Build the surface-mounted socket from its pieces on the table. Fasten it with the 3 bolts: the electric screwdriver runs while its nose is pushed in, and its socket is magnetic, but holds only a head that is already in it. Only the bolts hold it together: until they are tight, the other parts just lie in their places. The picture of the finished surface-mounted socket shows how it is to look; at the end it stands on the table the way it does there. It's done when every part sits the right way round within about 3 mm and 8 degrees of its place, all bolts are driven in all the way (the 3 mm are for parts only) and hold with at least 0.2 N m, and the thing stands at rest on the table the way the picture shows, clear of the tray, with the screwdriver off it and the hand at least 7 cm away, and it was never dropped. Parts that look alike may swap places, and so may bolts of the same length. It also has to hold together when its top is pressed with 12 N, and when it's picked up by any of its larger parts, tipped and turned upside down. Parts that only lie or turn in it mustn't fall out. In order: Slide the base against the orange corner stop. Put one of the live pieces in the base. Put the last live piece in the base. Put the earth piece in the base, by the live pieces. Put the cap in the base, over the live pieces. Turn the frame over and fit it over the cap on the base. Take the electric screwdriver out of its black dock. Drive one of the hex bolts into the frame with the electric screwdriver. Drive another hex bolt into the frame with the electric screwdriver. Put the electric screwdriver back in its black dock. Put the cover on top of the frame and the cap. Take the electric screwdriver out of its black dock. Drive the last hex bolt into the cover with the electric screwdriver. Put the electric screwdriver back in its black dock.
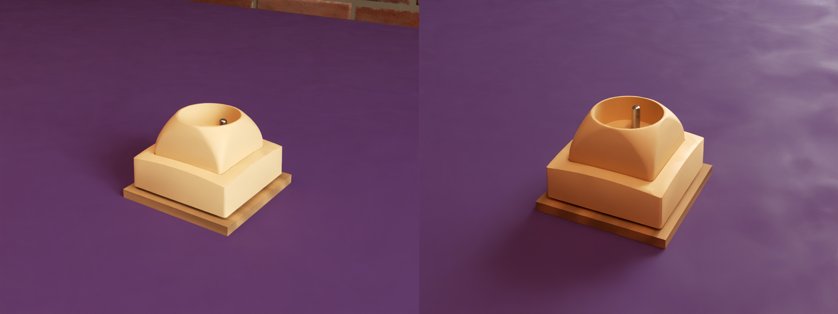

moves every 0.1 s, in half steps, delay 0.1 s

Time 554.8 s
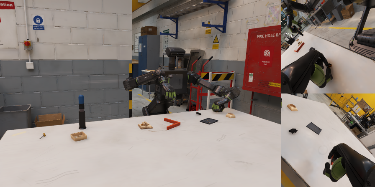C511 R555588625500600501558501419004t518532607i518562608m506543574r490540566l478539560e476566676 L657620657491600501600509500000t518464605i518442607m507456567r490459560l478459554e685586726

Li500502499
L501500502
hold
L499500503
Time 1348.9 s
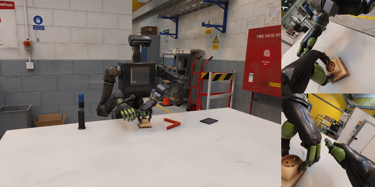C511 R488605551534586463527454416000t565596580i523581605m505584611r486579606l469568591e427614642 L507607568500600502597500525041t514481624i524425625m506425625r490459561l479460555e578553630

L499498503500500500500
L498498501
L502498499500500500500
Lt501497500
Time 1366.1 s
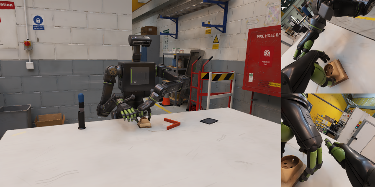C511 R488605551534586463527454416000t565596580i523581605m505584611r486579606l469568591e427613642 L505607571500600502597499525064t514493624i524414625m506414626r490460566l479461559e578553630

L510498503
L510496505
L508496505
hold
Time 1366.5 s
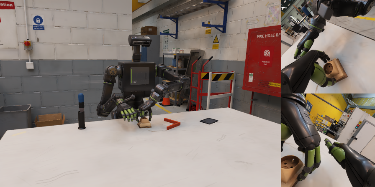C511 R488605551534586463527454416000t565596580i523581605m505584611r486579606l469568591e427613642 L506607572500600502597499525064t514493624i524414625m506414626r490460566l479461559e580554631

L501498502
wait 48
L501498502499500498500t501506500i500494500m500494500
L499498503500500496500
L496498501501502491500
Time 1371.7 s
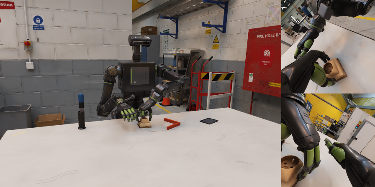C511 R488605551534586463527454416000t565596580i523581605m505584611r486579606l469568591e427613642 L507607572501600502597498525069t515495625i524410626m506411626r490460566l479461559e579553630

L494500500503504484500t500502500
L492504501504504482500
L493506503502502482500e470478483
L494506502501502485500
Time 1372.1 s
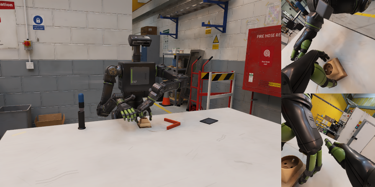C511 R488605551534586463527454416000t565596580i523581605m505584611r486579606l469568591e427613642 L505608572513599504596487523076t515499624i524408625m506408626r490460566l479461559e573549627

L496502501500502489500
L498500501502500493500
hold
hold
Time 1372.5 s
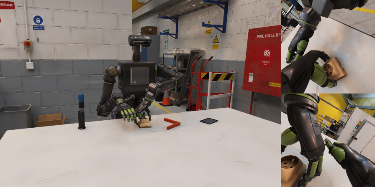C511 R488605551534586463527454416000t565596580i523581605m505584611r486579606l469568591e427613642 L505609572520598505595479522076t515499624i524408625m506408626r490460566l479461559e570548626

hold
hold
Lt500495500i500505500m500505500
hold
hold
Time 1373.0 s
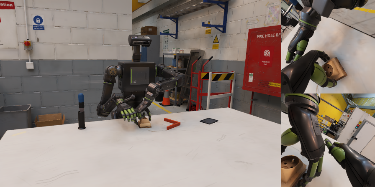C511 R488605551534586463527454416000t565596580i523581605m505584611r486579606l469568591e427613642 L505609572520598505595479522069t515495625i524412625m506412626r490460566l479461559e570548626

Lt500497500
Lt500496500i499502500m500502500r500500498l500500498
Lt500496500r500500497
Lt500496500i500502500m500503500l500500497
Lt500496500i500503500m500503500r500500497
Lr500499498l500499498
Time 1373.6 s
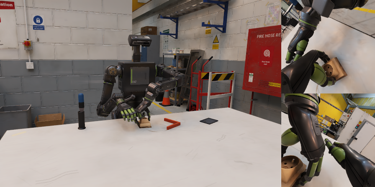C511 R488605551534586463527454416000t565596580i523581605m505584611r486579606l469568591e427613642 L505609572520598505595479522060t515490624i524415625m506415626r490460563l479460557e570548626

Lt500496500i500503500m500503500
Li500503500r499499499
Lt500496500m500503500
Lt499500500i500501500m500501500r500501505l500501504
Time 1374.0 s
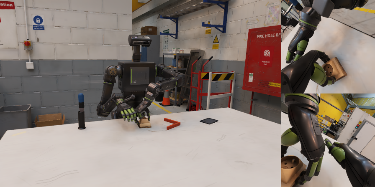C511 R488605551534586463527454416000t565596580i523581605m505584611r486579606l469568591e427613642 L505609572520598505595480522056t515488625i524418625m506418626r490459561l478460555e570548626

Lt500501500r500501505
hold
hold
Lt500499500
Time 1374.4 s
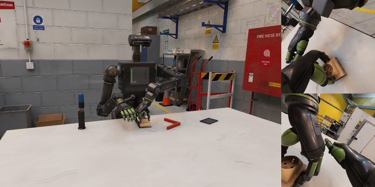C511 R488605551534586463527454416000t565596580i523581605m505584611r486579606l469568591e427613642 L505609572520598505595479522055t515489625i524418625m506418626r490460566l478461559e570548626

Lt500507500i500493500m500492500
Lt500509500i500491500m500490500
Li500492500
hold
hold
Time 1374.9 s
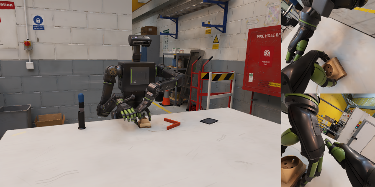C511 R488605551534586463527454416000t565596580i523581605m505584611r486579606l469568591e427613642 L505609572520598505595479522074t515498625i524409626m506409626r490460566l478461559e570548626

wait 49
Lt500496500i500504500m500505500
hold
Lt500496500i500504500m500505500
Lt500496500i500504500m500504500
Lt500496500i500504500
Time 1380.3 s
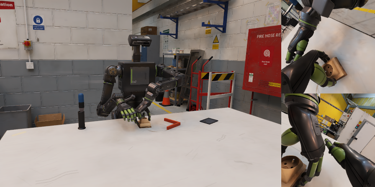C511 R488605551534586463527454416000t565596580i523581605m505584611r486579606l469568591e427613642 L505609572520598505595479522065t515494625i524413626m506414626r490460566l478461559e570548626

Lt500499500i500501500
Lt500496500i500501500m500503499r500500498l501500499
Li500502500r500500497l501500498
Lt500496500r500500497l501500497
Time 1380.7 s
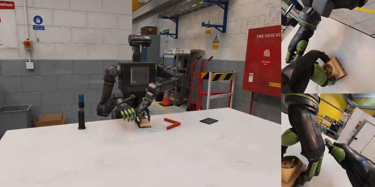C511 R488605551534586463527454416000t565596580i523581605m505584611r486579606l469568591e427613642 L505609572520598505595479522058t515490625i524416626m506417625r490460564l479460558e570548626

Lt500496500i500502500m500502500r500500497
Li500502500m500503500r500499498l500500498
Lt500497500i500502500r500499498l500499499
Lt500497500i500502500m500503500l500499499
Lt500496500i500502500
Li500502500
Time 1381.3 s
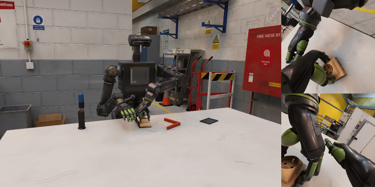C511 R488605551534586463527454416000t565596580i523581605m505584611r486579606l469568591e427613642 L505609572520598505595479522054t515488625i524419626m506419625r490459561l478460555e570548626

hold
hold
hold
hold
hold
hold
hold
hold
hold
hold
hold
Li500502500
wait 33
Li500503500m500503500
hold
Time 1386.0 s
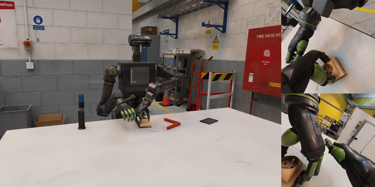C511 R488605551534586463527454416000t565596580i523581605m505584611r486579606l469568591e427613642 L505609572520598505595480522052t515487625i524419626m506420625r490459561l479460555e570548626

Lt500496500m500503500
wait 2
Lt500498500i500501500m501500500r500500503l500500502
hold
Lt500498499r500501505l500501504
